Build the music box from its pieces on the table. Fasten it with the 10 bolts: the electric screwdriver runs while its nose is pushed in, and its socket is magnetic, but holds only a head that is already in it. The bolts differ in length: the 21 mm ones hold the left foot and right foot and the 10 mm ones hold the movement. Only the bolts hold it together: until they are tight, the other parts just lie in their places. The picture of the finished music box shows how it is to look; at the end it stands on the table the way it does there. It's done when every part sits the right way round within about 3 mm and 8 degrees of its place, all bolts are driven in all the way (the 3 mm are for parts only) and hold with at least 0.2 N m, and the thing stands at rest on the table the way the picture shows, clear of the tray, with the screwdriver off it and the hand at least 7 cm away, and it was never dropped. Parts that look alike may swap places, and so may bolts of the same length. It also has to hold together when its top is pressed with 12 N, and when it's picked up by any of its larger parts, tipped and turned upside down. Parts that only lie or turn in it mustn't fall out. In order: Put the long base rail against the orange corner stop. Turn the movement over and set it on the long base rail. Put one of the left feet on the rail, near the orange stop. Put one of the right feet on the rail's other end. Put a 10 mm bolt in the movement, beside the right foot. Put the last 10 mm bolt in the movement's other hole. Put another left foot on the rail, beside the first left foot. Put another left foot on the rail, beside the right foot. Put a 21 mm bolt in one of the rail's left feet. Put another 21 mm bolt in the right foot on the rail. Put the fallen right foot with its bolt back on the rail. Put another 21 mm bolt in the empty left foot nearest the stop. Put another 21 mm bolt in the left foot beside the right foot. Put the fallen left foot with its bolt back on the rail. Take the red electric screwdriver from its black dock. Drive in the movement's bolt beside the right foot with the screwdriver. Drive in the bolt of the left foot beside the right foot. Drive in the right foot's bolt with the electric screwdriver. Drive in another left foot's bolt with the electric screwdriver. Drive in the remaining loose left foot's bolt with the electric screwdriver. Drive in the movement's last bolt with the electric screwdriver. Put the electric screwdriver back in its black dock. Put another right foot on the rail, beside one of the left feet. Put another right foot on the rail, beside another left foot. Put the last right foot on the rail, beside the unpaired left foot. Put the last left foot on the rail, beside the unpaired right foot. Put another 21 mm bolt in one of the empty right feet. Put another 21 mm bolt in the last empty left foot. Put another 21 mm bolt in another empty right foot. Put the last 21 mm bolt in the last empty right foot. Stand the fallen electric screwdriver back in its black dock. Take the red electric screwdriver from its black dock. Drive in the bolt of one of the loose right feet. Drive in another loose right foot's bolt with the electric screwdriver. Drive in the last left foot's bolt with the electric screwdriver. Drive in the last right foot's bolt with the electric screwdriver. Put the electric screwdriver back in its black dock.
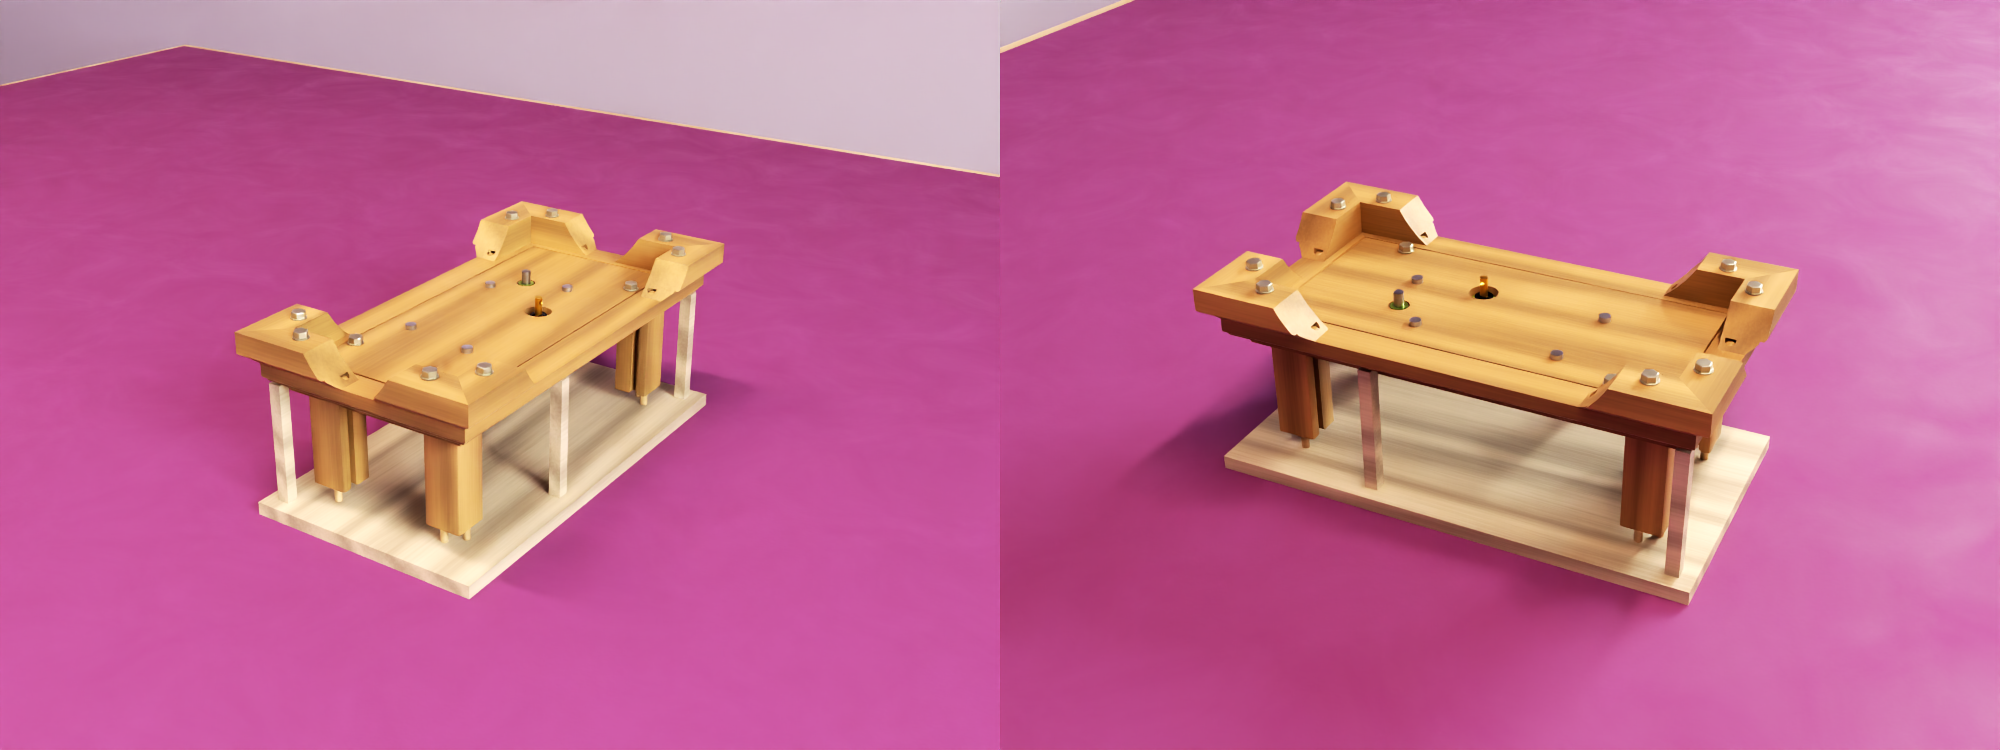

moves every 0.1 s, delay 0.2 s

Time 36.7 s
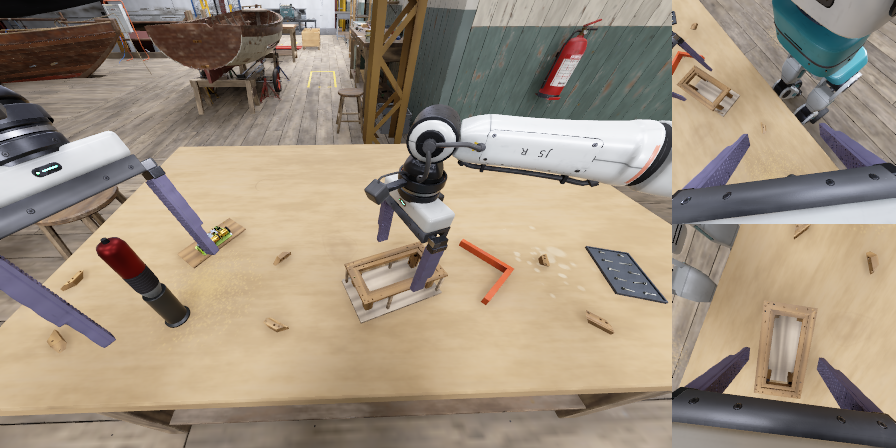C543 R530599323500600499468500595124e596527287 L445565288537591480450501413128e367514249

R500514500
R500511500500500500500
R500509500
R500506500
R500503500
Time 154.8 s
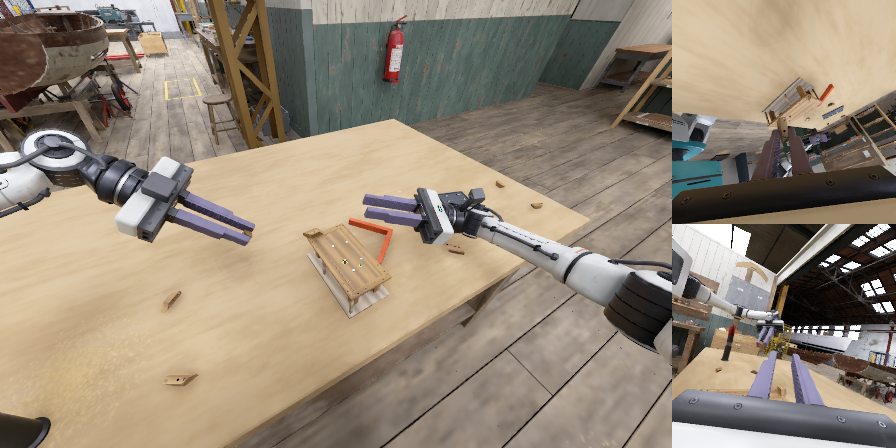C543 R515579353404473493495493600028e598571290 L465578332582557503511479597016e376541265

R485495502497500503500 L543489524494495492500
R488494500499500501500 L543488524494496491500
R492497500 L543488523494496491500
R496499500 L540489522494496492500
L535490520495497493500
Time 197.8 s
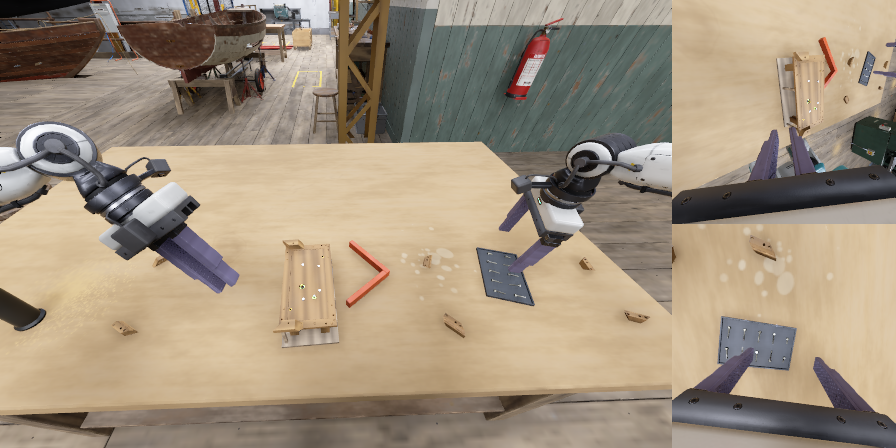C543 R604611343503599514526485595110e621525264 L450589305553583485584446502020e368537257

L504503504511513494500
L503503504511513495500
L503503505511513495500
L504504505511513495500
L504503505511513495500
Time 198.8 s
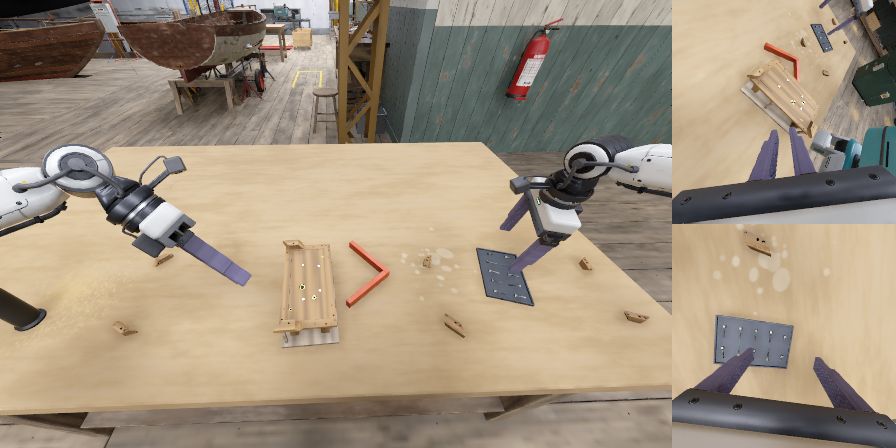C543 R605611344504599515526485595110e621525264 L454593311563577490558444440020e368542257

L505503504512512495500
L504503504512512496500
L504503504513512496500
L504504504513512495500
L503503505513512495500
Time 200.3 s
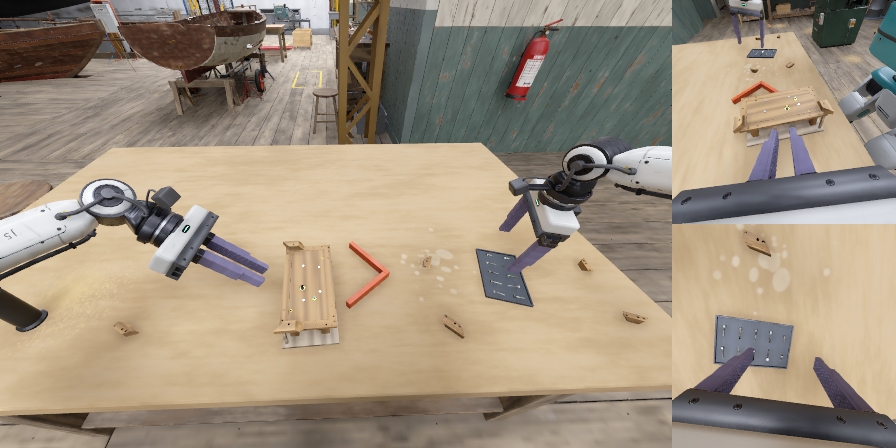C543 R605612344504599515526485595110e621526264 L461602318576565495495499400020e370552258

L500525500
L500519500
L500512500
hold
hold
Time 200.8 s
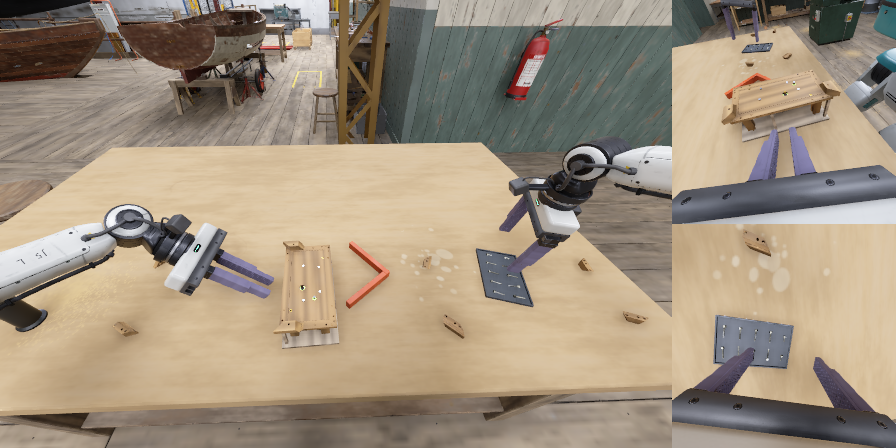C543 R605612344504599515526485595110e621526264 L461613318577564496493501400020e371557257

L500500500
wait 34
R500500500500500500460
R500500500500500500460
R500500500500500500460
hold
R500500500500500500460
R500500500500500500460
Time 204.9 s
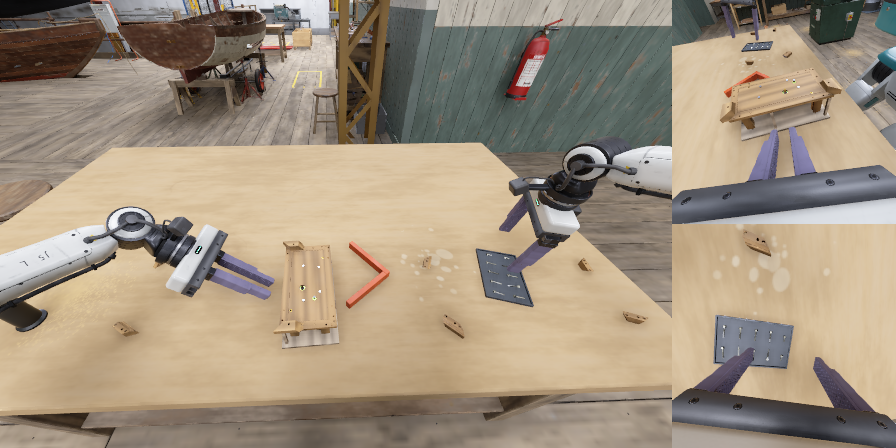C543 R605612344504599515526485595094e621526264 L461613318577564496494501400020e371557257

R500500500500500500460
R500500500500500500460
R500500500500500500478
hold
R501501500
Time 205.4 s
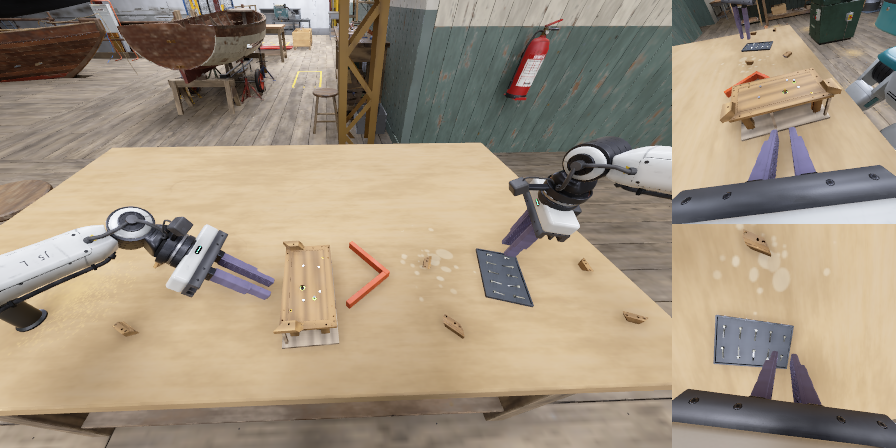C543 R605612344504599515526485595012e621526264 L461613318577564496494501400020e371557257

R501502500
R501503500
R500505500
R500508500
R501509501
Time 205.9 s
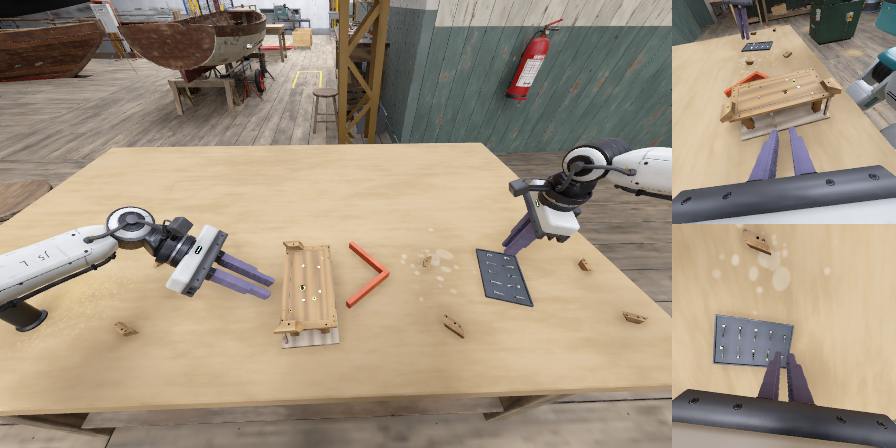C543 R605613344504599515526485595012e621526264 L461613318577564496494501400020e371557257

R501509501e500507501
R500508500
R500508500
R500506501
R500507500
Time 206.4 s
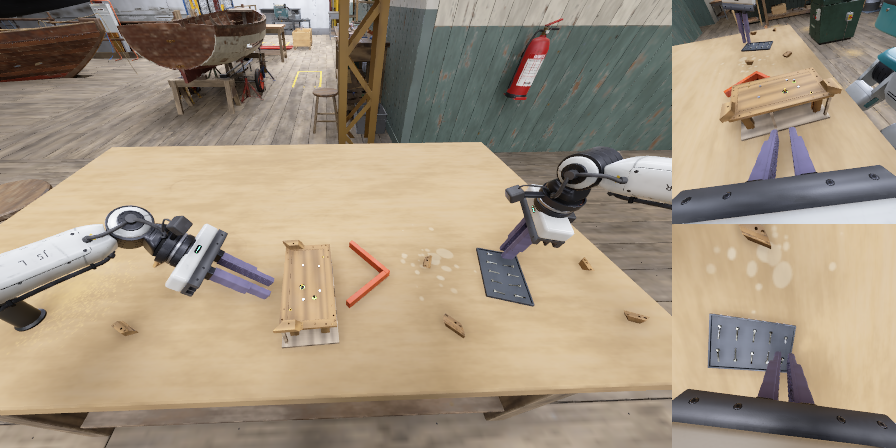C543 R605617344504599515526485595012e620528265 L461613318577564496494501400020e371556257

R500506500
R500504500
R500502500
R500502500
hold
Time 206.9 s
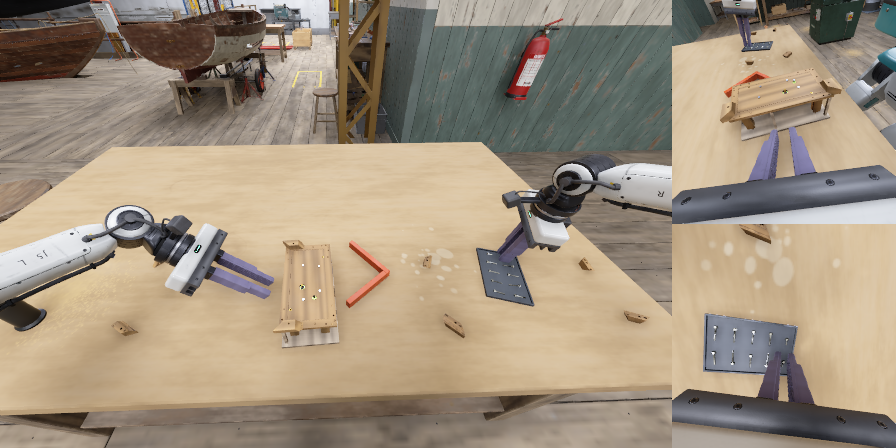C543 R605619344504599515526485595012e620529266 L461613318577564496494501400020e371556257

R500502500500501500488
hold
R500502500500500500500
hold
hold
hold
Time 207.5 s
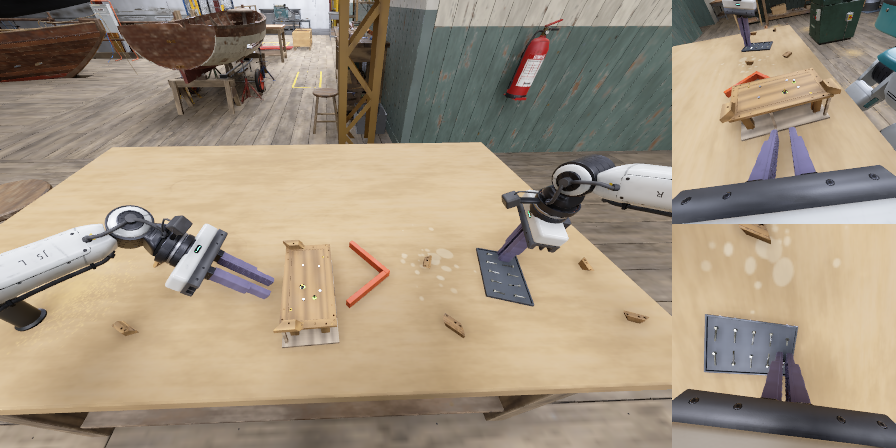C543 R605620344504599515527485595006e620529266 L461613318577564496494501400020e371556258

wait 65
R501500501
R501498501
R500493501
R498487500
R492480498499499502500
R484477494499498505500
R472477490498496509500
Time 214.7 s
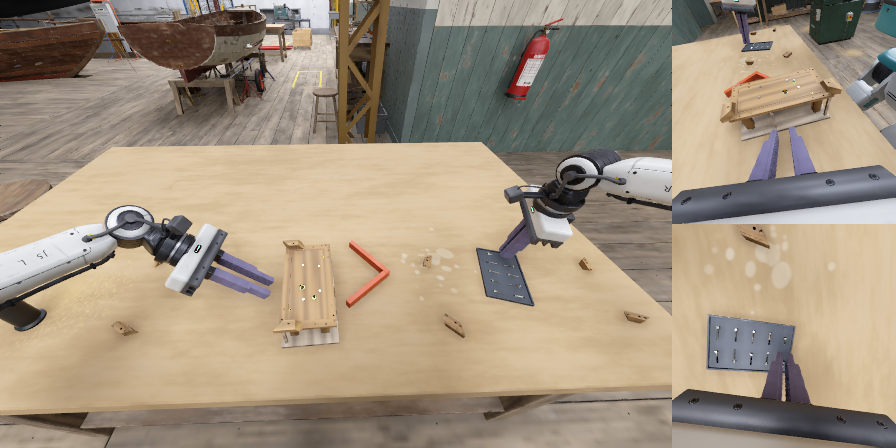C543 R604614344503599515526485595006e621527264 L461613318577564496493501400020e371556257

R461480486497495512500
R454483485496495513500
R451485483496494514500
R449486482497493515500
R449486482498494516500
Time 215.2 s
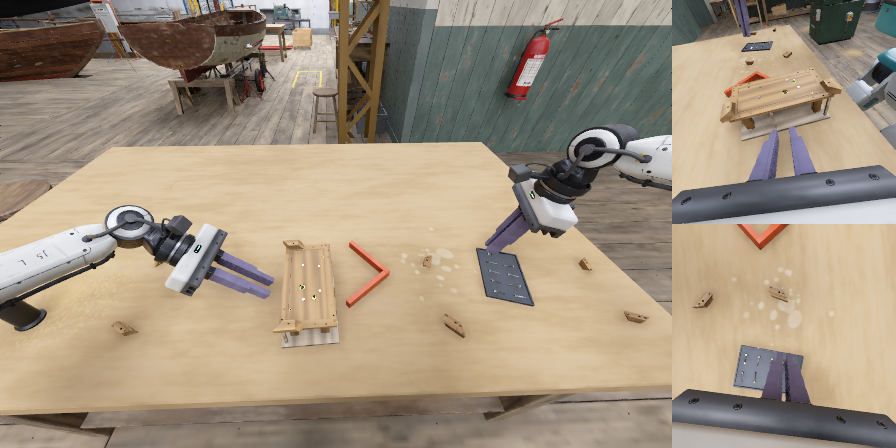C543 R583603337481598509520495598006e622526262 L461613318577564496494501400020e371556257

R448486483497494516500
R448487483497494516500
R448489482498494516500e499502502
R449490482498494516500
R450491483498494516500
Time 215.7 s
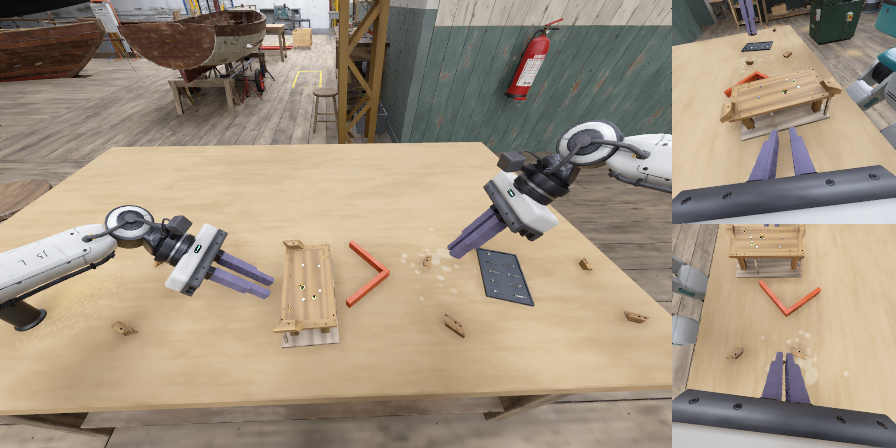C543 R555596327453588502509503600006e623528261 L461613318577564496493501400020e371556257

R449492483499495516500
R449493482499495517500
R450494481499495517500e496509508
R450495482499495517500
R450496482500495516500
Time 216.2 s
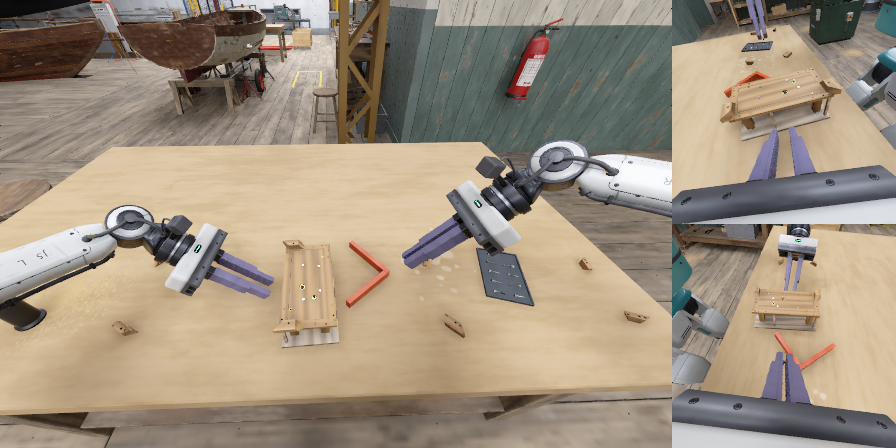C543 R527592318429570493497506600006e621532265 L461612318577564496493501400020e371555258

R450498483500496516500
R450497482500496517500
R451498482500496517500e487523515
R451499483500496517500
R452500484500496516500
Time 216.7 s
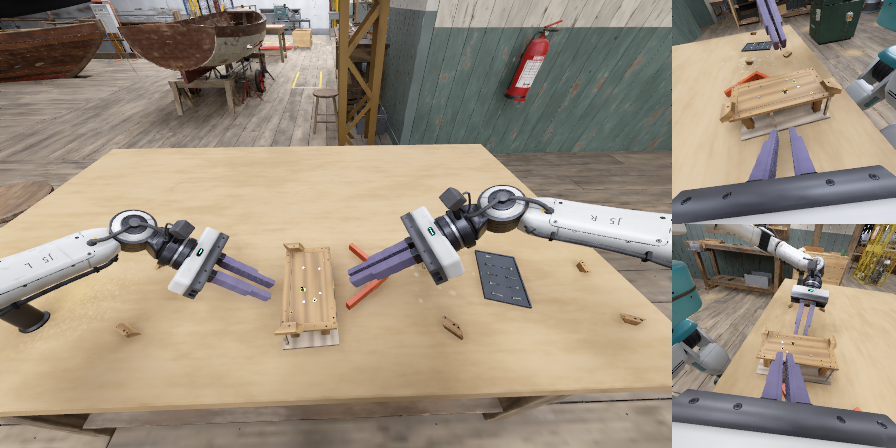C544 R502595310412545487487504599006e617546273 L463616320577564495493501400020e373560260

R455501484500497515500
R463505487500498513500
R473509491500499510500
R485512495500499505500
R495512498500500502500
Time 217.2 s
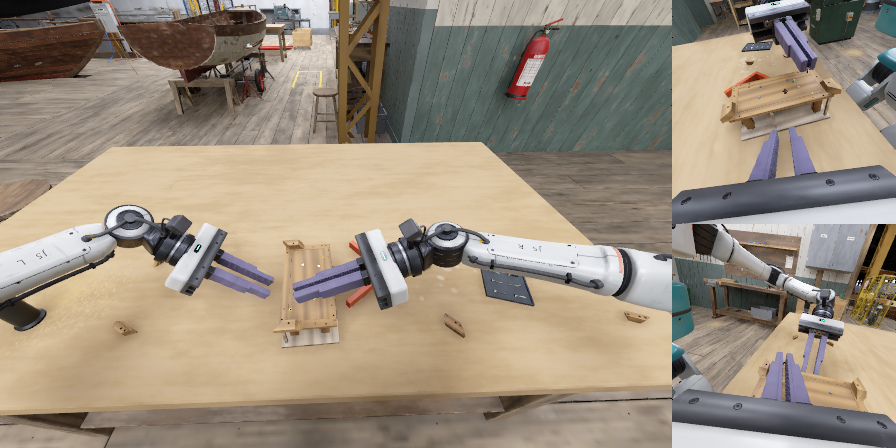C543 R477593301404522481480499598006e605561278 L461612318577564496494501400020e371556257

R499510499
R500507500
R500504500
hold
hold
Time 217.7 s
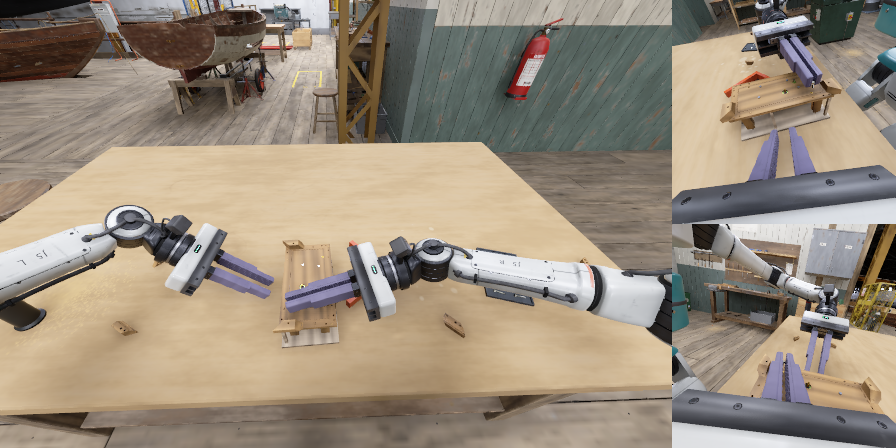C543 R476597300404520481480499598006e603565277 L461612318577564496494501400020e371556257

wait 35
R500501501
R500502501
R500503500
R500504500
R500503500
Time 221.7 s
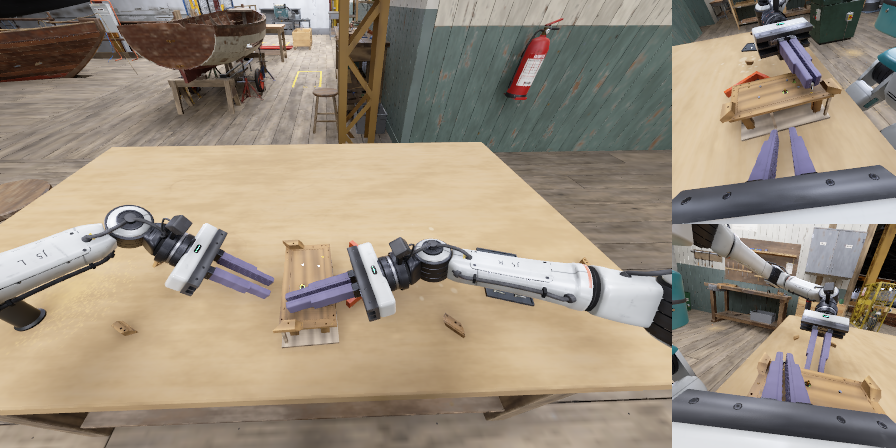C543 R476598301404520481480499598006e603565277 L461612318577564496494501400020e371556257

R499502500
R499502500
hold
R500501500
hold
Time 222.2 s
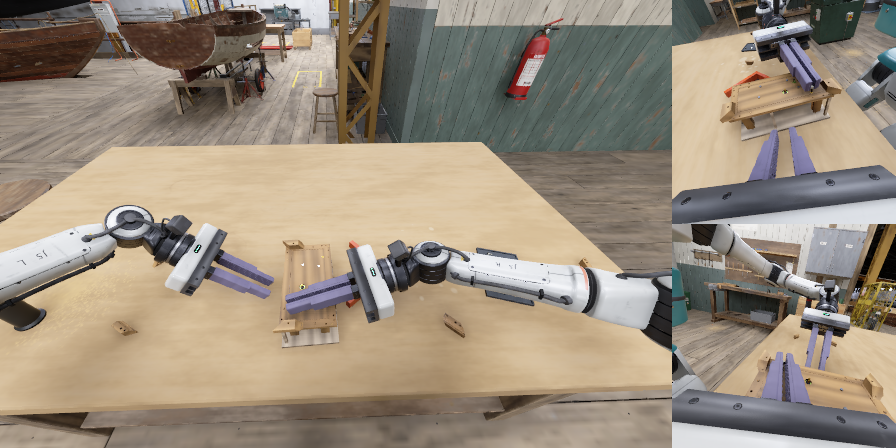C543 R476599301404520481480499598006e602566277 L461612318577564496494501400020e371556257

R500501499
hold
R501501500
R502501501
R501501502
R499501502
R499501500
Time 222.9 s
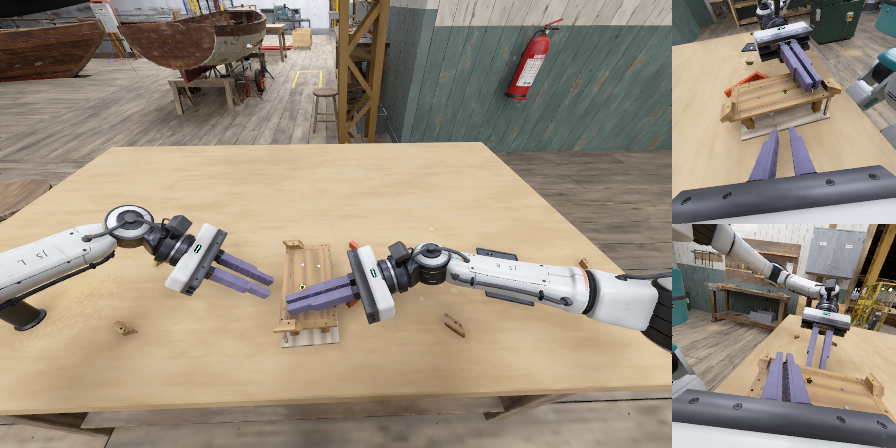C543 R476600301404520481480499598006e602566277 L461612318577564496494501400020e371556257

R499502499
R500502499
hold
R500503499
hold
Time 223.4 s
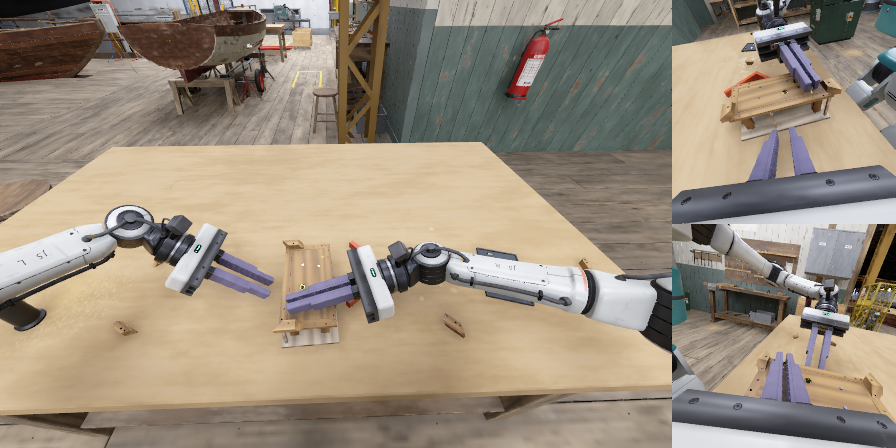C543 R476600301404519481480499598006e602567277 L461612318577564496494501400020e371556257

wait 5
R500502499
R500500499
R501499499
hold
R501499500
hold
R500500501
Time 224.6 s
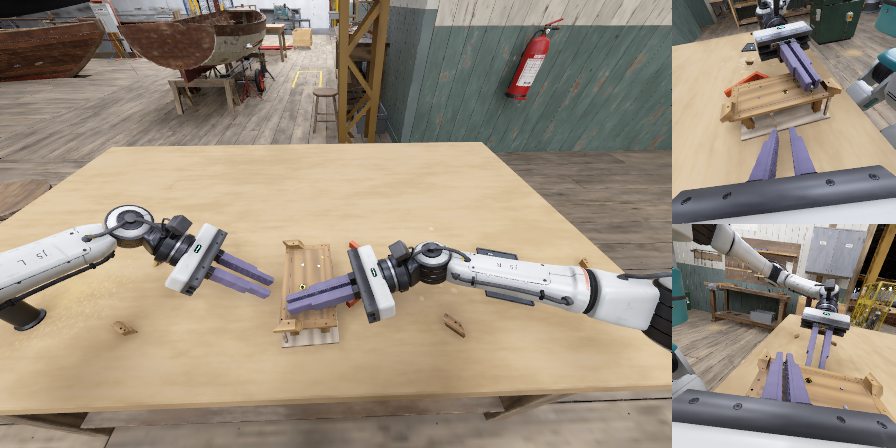C543 R476599301404520481480499598006e603566277 L461612318577564496493501400020e371556257

hold
R499501500
R500501499
hold
R501500500
hold
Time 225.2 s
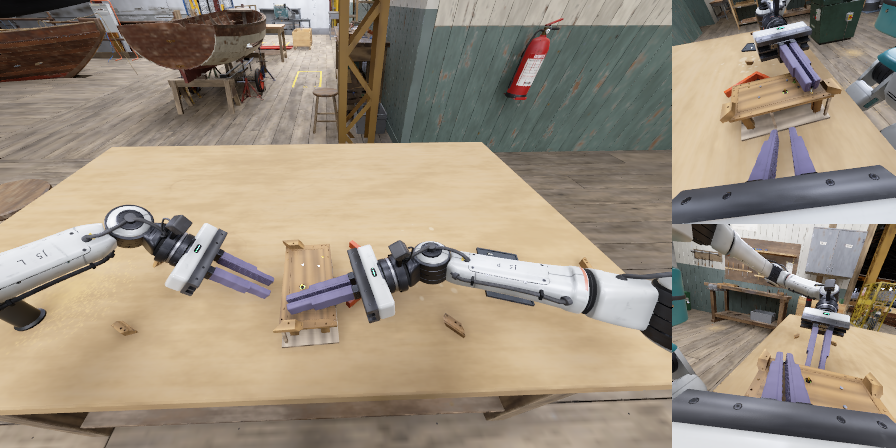C543 R476600301404520481480499598006e603566277 L461612318577564496494501400020e371556257

R500501501
hold
R499501500
hold
R500502499
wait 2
R500503500
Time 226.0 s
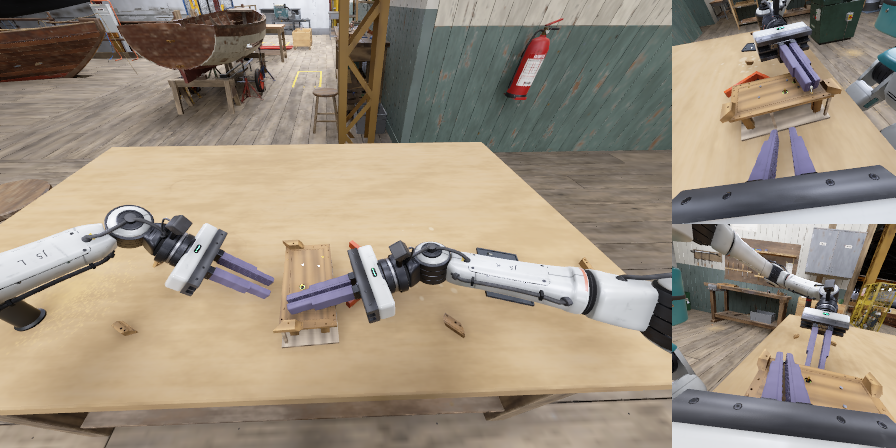C543 R476600301404520481480499598006e603567277 L461612318577564496494501400020e371556257

hold
hold
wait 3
R500502500e500495502
R500500500
R499499499
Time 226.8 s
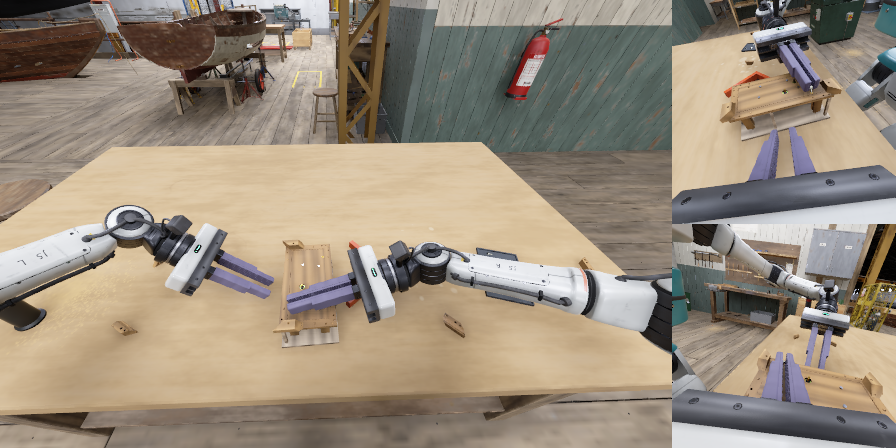C543 R476600301404519481480499598006e602566277 L461612318577564496493501400020e371556258

R498499499
hold
R499500500
R499501500
hold
hold
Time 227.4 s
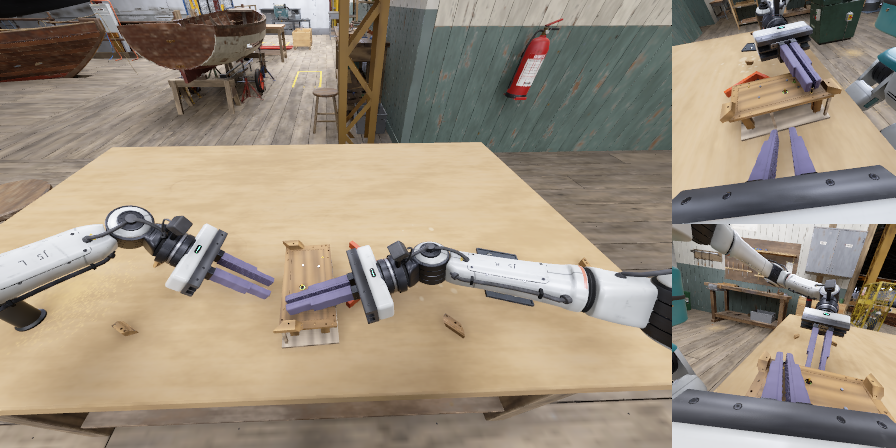C543 R475600301404520481480499598006e602566277 L461613318577564496493501400020e371556257

R500500499
R501500499
R502501500
R501501501
R499501502
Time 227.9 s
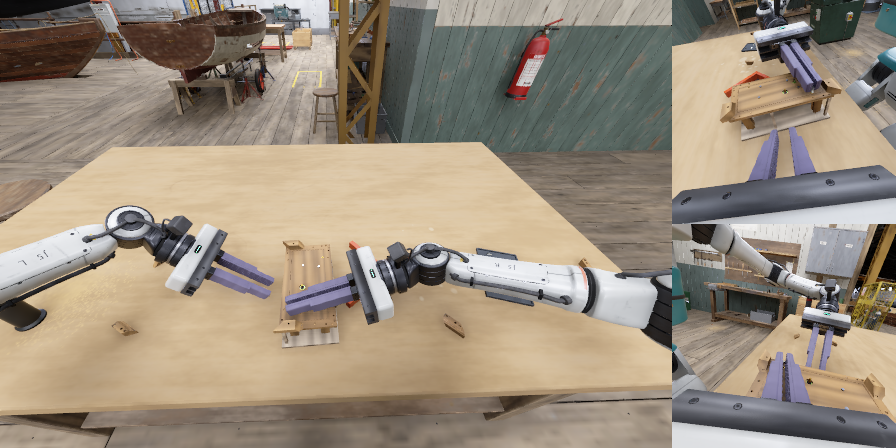C543 R476600300404520481480499598006e602566277 L461613318577564496493501400020e371556257

R498501501
R498501500
R499501498
R500501498
R501502498
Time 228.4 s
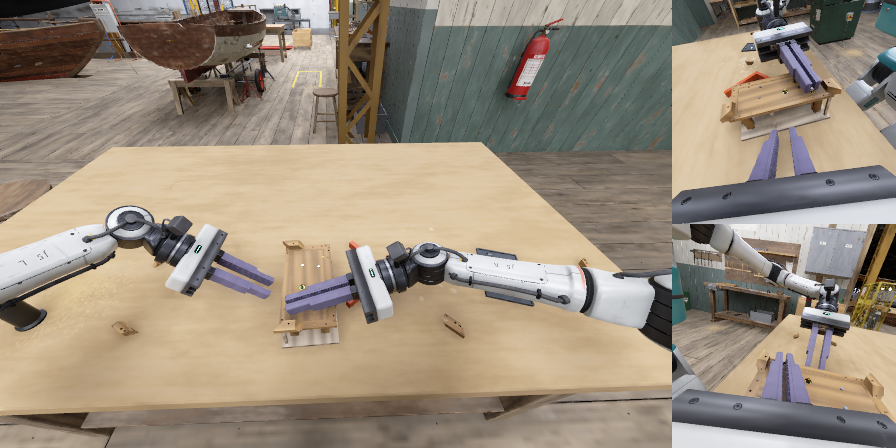C543 R475600301404520481481499598006e602566277 L461613318577564496494501400020e371556257

R500502499
hold
hold
hold
hold
hold
